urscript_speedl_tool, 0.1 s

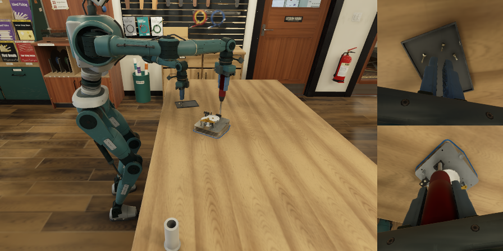R 181 382 1065, -1 100 0, 51 1 -86, 36. L -37 554 1331, 1 100 0, 34 0 94, 10. Base. Camera 605, 1 50 87, 100 -1 0

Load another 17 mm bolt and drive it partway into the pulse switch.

speedl(in_tool([0.000, 0.000, 0.013, 0.00, 0.00, 0.00]), a=5) # right
rq_move(254) # right
speedl(in_tool([0.000, 0.000, 0.000, 0.00, 0.00, 0.00]), a=5) # left
rq_move(232) # left
set_base([0.000, 0.000, 0.00])
